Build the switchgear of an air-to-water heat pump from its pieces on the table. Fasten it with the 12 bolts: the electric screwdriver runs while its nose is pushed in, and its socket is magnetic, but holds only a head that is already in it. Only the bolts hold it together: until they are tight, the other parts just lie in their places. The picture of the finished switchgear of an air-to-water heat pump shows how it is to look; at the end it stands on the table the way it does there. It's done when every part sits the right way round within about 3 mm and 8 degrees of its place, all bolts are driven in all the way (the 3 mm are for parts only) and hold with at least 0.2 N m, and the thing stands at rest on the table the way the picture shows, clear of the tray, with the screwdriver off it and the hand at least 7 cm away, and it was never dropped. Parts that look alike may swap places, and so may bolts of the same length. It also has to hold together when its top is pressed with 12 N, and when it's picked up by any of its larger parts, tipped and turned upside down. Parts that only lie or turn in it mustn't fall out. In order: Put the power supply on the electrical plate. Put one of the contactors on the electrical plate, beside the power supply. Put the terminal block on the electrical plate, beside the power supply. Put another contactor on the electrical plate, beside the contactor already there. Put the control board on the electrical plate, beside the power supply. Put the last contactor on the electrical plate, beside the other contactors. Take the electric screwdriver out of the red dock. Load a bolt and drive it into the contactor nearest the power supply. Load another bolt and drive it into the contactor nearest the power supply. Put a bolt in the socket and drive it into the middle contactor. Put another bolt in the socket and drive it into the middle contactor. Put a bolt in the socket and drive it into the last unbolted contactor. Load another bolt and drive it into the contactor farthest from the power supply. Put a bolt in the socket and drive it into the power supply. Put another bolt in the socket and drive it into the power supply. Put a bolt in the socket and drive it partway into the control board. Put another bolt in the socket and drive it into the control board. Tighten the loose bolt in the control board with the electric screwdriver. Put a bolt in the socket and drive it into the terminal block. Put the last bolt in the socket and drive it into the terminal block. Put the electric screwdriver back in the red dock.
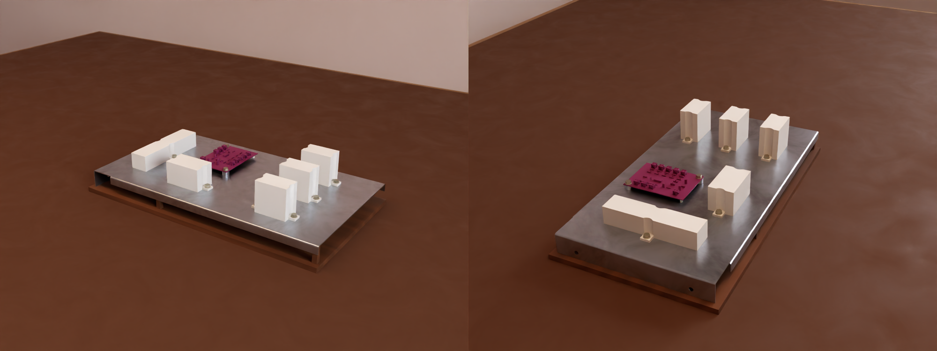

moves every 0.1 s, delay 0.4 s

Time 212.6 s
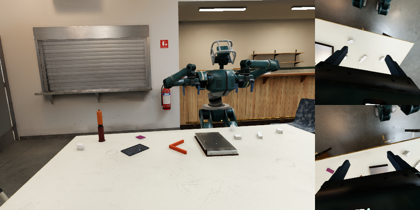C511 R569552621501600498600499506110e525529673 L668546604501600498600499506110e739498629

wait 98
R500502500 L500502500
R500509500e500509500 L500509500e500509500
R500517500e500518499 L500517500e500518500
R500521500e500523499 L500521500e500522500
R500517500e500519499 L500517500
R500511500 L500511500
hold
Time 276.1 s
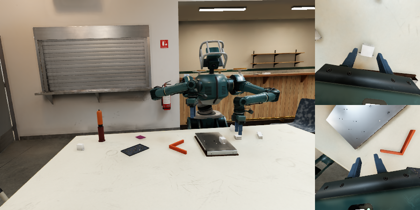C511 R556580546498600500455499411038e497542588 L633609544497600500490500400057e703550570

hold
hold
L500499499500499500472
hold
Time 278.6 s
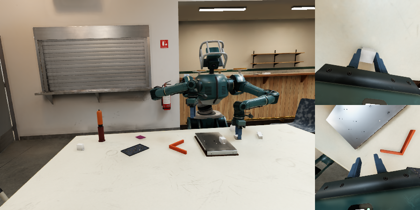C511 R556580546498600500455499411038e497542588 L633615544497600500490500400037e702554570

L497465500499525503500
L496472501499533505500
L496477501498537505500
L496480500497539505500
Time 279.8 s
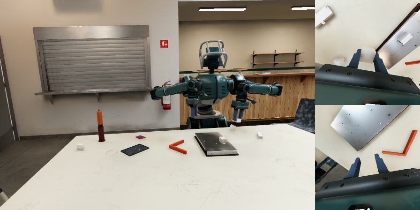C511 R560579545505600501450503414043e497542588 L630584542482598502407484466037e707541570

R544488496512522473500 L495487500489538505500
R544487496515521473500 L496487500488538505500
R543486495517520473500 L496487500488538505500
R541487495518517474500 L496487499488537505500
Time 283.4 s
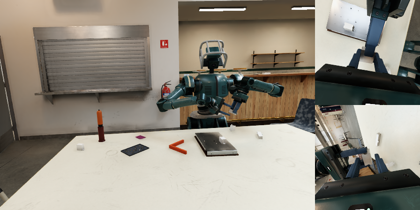C511 R620571542590542508458591498043e509563581 L621570541460592499494499600037e711543572

R500500500500500500471
hold
R500500500
hold
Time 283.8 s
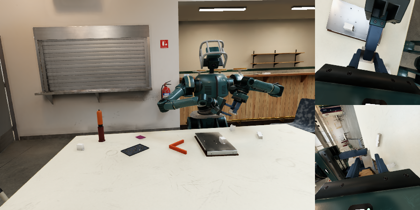C511 R622572542590542507457591499043e510563580 L621570541460592499494499600037e711543572

hold
hold
hold
hold
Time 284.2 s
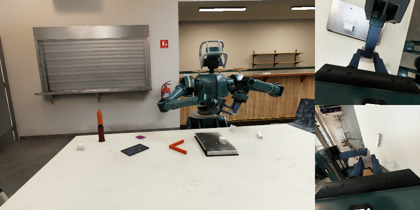C511 R622572542590542507458591499023e510563580 L621570541460592499494499600037e711543572

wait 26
L500500500500500500527
hold
hold
hold
hold
hold
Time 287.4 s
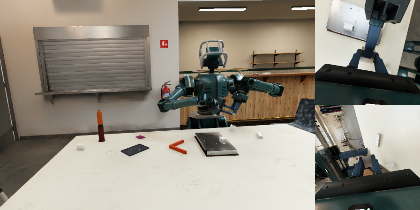C511 R622572542590543507457590499022e510563580 L621570541460592499494499600041e711543572

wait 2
R496499500500500501500 L502495500
R488497499500500503500 L506487500
R481501500500500510500 L514480500501498499500
R478512501500500522500 L524477501503495497500
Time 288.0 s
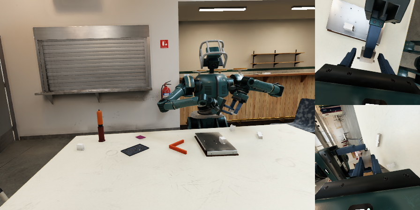C511 R622572542590543507457590499022e510563580 L621570541460592499494499600064e711543572

R479521502500500532500 L531490501505488495478
R477525501500501538500 L535511500508480492500
R475527501499502540500e517468476 L536528500510476490500
R474527501499502540500 L536533499510474490500e516504512
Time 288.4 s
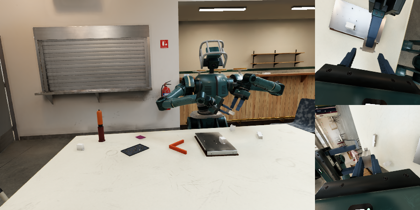C511 R616572542585552507448586499022e508561581 L625564541461592499492498600064e712540573

R475527501499502538500 L537534499508473490500
R478528501499502534500 L537533500507473489500
R483531501499501526500 L537535501506473489500
R490530500499500516500 L536534501505473489500
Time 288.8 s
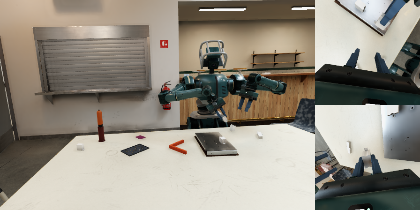C511 R606584543546589505411546499022e511548573 L640570542472596501463489592042e719539577

R495528501500500509500 L534533501504474490500
R498524501 L531529500502477491500
R499517501 L526523500501481492500
R500509500 L519516501501486494500
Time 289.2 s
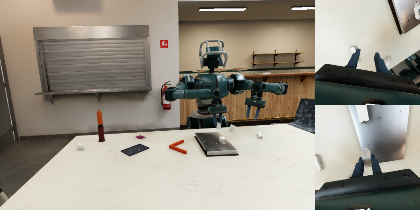C511 R597596543504600502400504501022e522542566 L656584542486599502428489569042e725541583

L512509500500492496500
hold
R500499501
hold
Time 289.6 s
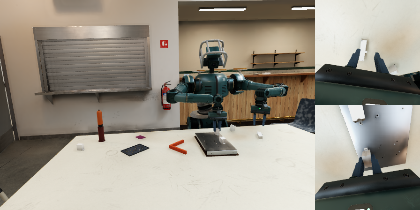C511 R596605543498600502400498501022e525545565 L668596542498600503409497542042e729544587

hold
hold
hold
hold
